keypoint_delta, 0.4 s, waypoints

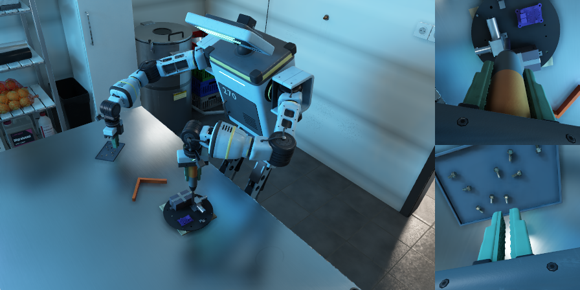R -452 1066 1393, 1 100 -1, 21 1 98, 8. L -49 907 1001, 1 100 1, -99 1 -16, 34. Base. Camera 1113, 3 60 80, 100 -5 0

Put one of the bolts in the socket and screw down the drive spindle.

R500500501497501496497501505 L500499500534500506467501495 B500500500
